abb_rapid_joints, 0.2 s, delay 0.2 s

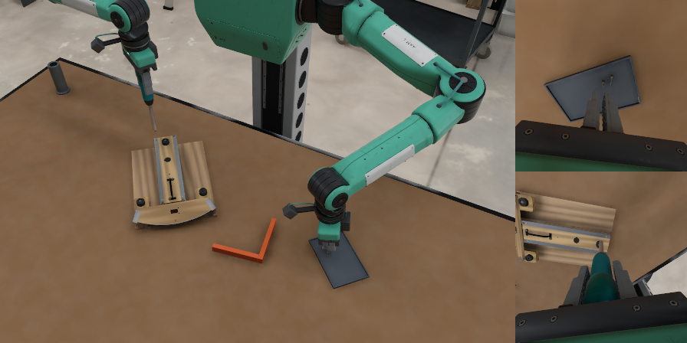R joints 100 40 -90 124 -80 91 -66, 448 -123 260, 0 0 -100, -50 -87 0, 34. L joints 74 68 -90 99 -102 83 -39, 539 464 51, -7 11 -99, -95 -31 3, 5. Torso joints 601. Base. Camera 1224 630 1034, -60 -33 -73, -47 88 0
T_ROB_R: MoveAbsJ [100.1,39.8,-89.6,123.7,-80.0,91.2,-65.8], vmax, fine, tool0;
T_ROB_R: g_MoveTo 34.0;
T_ROB_L: MoveAbsJ [73.6,67.6,-90.0,98.5,-101.8,82.9,-39.2], vmax, fine, tool0;
T_ROB_L: g_MoveTo 5.3;
Set_torso [600.7];
Set_base [0.0,0.0,0.0];

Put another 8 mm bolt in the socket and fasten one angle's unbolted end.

T_ROB_R: MoveAbsJ [97.0,43.2,-91.4,127.0,-84.1,89.5,-66.2], vmax, fine, tool0;
T_ROB_R: g_MoveTo 1.2;
T_ROB_L: MoveAbsJ [73.1,67.2,-91.3,100.5,-106.8,84.3,-34.4], vmax, fine, tool0;
T_ROB_L: g_MoveTo 7.6;
